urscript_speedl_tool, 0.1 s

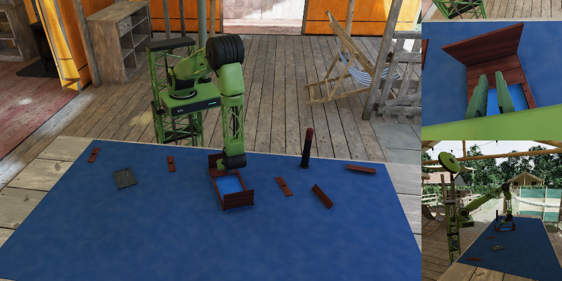R 39 1041 1308, -16 71 69, 97 0 22, 17. Base. Camera 1097, -2 56 83, 100 3 0

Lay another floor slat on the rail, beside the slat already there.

speedl(in_tool([-0.017, 0.036, -0.185, 0.00, 0.00, 0.00]), a=5)
rq_move(116)
set_base([0.000, 0.000, 0.00])
